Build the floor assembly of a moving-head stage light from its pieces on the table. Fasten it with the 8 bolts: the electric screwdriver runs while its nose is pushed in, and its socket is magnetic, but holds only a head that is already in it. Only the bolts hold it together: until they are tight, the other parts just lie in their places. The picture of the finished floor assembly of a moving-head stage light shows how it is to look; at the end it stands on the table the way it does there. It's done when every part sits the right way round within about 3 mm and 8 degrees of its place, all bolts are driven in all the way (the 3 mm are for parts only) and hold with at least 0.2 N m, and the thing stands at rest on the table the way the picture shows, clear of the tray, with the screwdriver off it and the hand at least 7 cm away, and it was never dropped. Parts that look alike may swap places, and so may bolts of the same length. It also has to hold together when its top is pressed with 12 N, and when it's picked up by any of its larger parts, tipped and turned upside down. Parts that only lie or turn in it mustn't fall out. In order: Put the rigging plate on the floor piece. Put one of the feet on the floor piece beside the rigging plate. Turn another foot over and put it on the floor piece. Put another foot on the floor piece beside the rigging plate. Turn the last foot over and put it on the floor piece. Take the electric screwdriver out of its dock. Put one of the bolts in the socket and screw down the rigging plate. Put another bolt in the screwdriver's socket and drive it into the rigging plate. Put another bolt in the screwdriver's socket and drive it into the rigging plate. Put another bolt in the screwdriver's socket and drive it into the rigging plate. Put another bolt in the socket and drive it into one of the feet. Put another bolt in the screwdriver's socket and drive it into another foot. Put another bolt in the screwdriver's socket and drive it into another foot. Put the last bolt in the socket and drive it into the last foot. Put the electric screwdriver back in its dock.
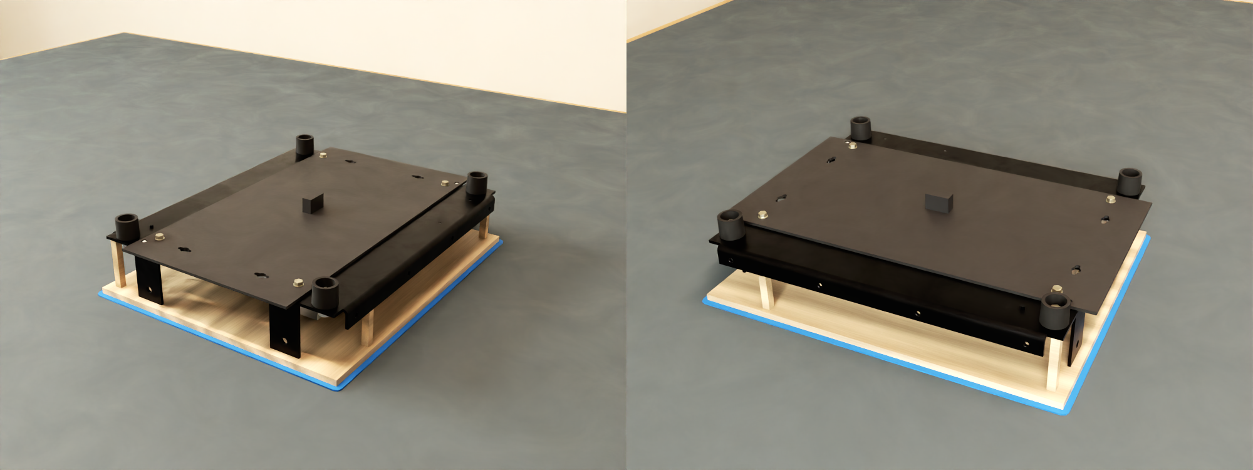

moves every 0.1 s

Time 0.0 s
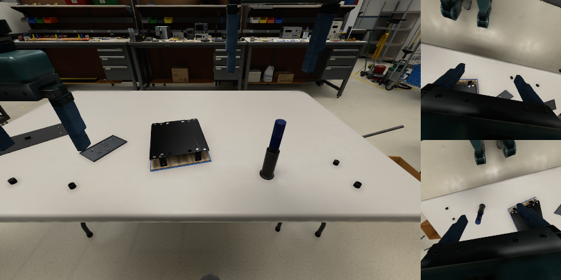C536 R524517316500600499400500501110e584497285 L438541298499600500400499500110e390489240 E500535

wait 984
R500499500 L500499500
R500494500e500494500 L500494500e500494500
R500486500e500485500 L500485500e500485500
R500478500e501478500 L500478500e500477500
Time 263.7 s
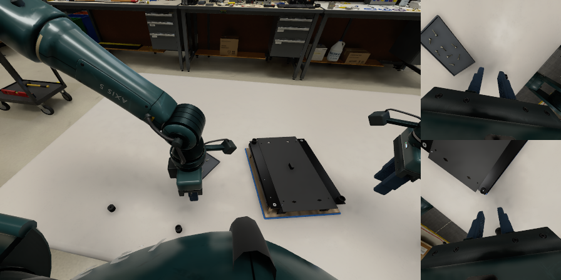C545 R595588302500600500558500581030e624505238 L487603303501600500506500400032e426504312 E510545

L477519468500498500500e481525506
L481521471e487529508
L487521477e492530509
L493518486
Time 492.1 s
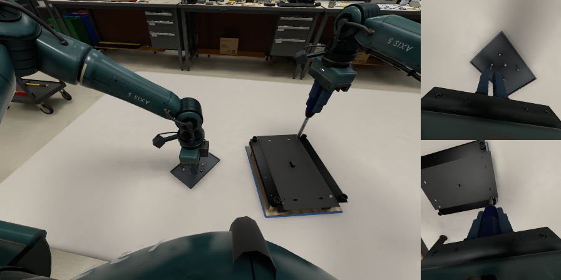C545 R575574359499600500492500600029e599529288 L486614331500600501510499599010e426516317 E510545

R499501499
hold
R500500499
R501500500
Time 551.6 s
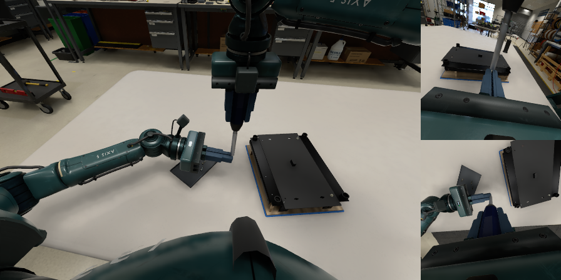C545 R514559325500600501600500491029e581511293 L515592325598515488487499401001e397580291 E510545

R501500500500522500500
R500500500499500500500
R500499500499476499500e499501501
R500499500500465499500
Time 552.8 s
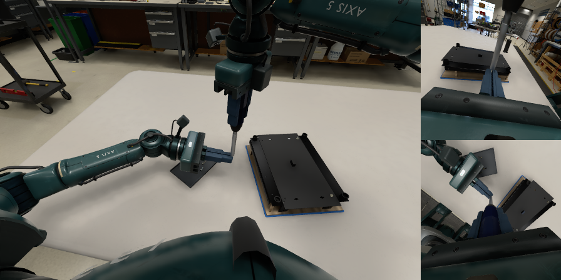C545 R514559326500600500563500577029e581516295 L515593325598515488488499401001e397580291 E510545

R500500499500505500500
R500500499500508500500
R500500500499504500500
hold
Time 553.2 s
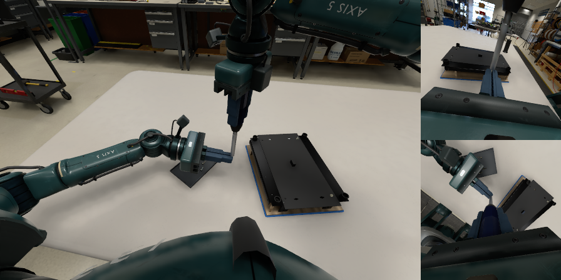C545 R514559326500600501564499577029e581516295 L515593325598515488488499401001e397581291 E510545

hold
hold
hold
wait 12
R500499499
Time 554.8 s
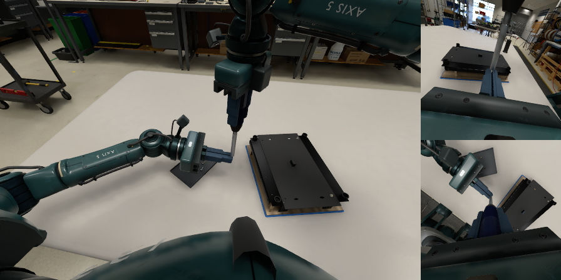C545 R514559326500600500564500577029e581516295 L515593325598515488488499401001e397581291 E510545

hold
hold
hold
hold
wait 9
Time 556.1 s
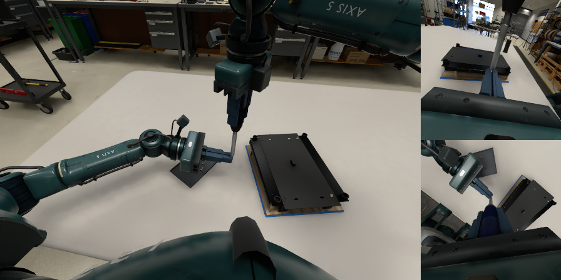C545 R514559326500600500564500577029e581516295 L515593325598515488487499401001e397581291 E510545

hold
hold
L500500500500500500514
L500500500500500500509
hold
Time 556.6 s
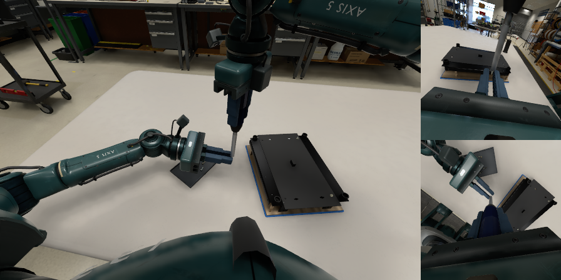C545 R514559326500600500564500577029e581516295 L515593325598515488488499401010e397581291 E510545

hold
hold
L495499501
L487498502
L486499502494499505500
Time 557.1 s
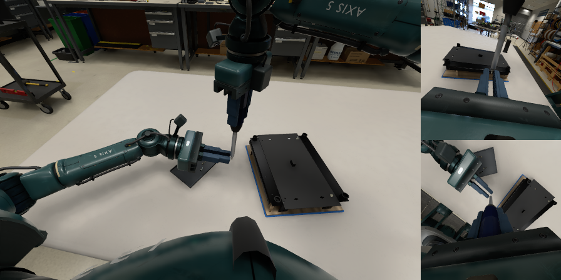C545 R514559326500600500564500577029e581516295 L512592325598515487487499401010e396580290 E510545

L491503502486497511500e490475509
L496506502481495515500
L497509502479493518500
R502500499 L496511503479491518500
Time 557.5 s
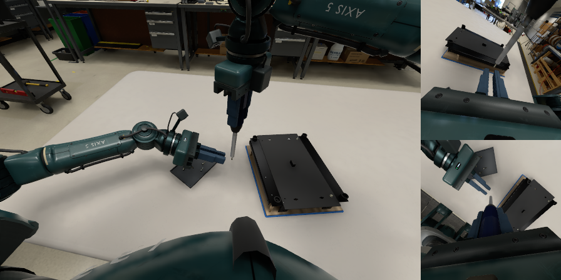C545 R514560326500600500564500577029e581516295 L509595326594532488498472404010e393569295 E510545

R505500497501498500500 L495512504479490518500
R510500494501495501500 L495513504479489518500
R515501491500493501500 L495512503480488518500
R520502489499490500500 L494512503480486518500
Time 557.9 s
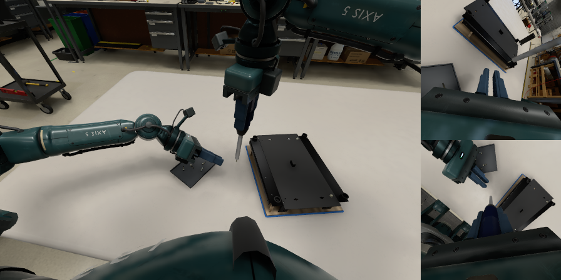C545 R517560324499600501560500580029e586517293 L508600328586550490520448417010e394558301 E510545

R522502487500487499500 L493513504481485518500
R524503485500484500500 L492513504482484518500
R525505484500482500500 L491512504483482518500
R526506485499481500500 L490511504485481518500
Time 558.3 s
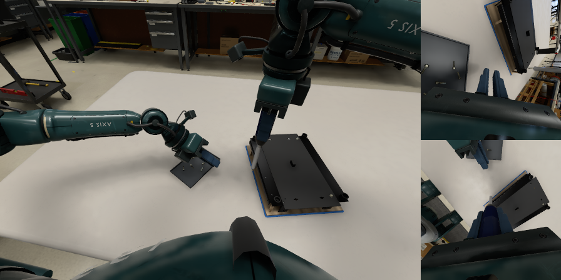C545 R529562317499600501538500592029e597520288 L504606330570571492557438446010e397550306 E510545

R525504486499481500500 L489510504486481517500
R525503485500482500500 L488509505486479517500
R524505485500482500500 L488508505488478517500
R523507486500484499500e521506482 L488507504490478516500
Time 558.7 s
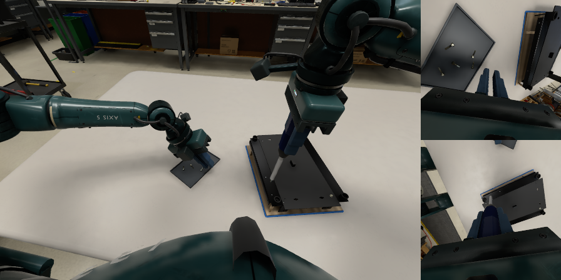C545 R539565310499600500510500599029e608525281 L499610332551586495584449480010e402544310 E510545

R523508486500486499500 L488506503490478516500
R519509488500489500500 L487505504491477517500e514486509
R513511491499492500500 L487504505493476517500
R506510495499496500500 L486503505495476516500
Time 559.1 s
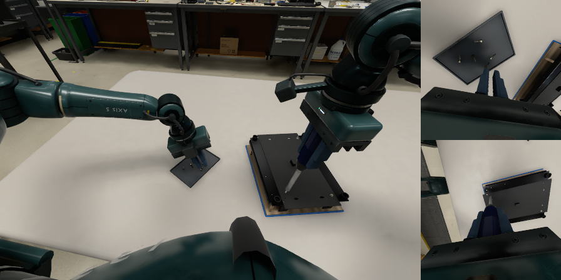C545 R547568305499600500494500600029e615527274 L494612334532595497594468513010e408538314 E510545

R501508498 L486503505496475515500
L486502504498476515500
R500501500500500500500 L487501503499478514500
L490501502500482511500
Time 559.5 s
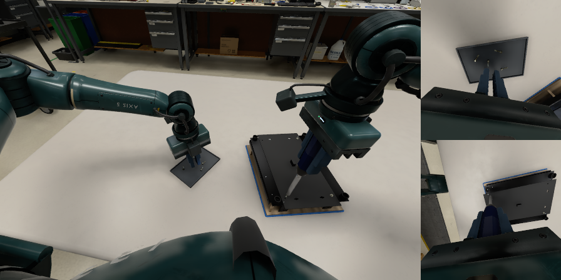C545 R548571304499600499492501600029e616529274 L487613336508600500586493551010e413534316 E510545

L494501501500487508500
L497501500500493505500
hold
hold
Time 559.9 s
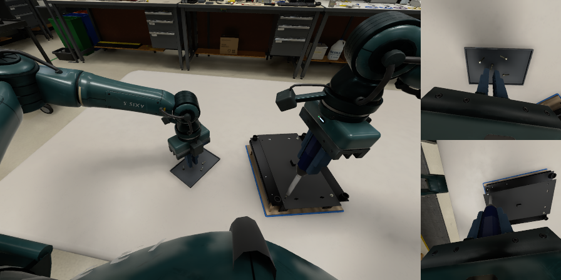C545 R548571304499600499492501600029e616529274 L485614336500600501579499562010e416533317 E510545

L500500500
hold
hold
hold
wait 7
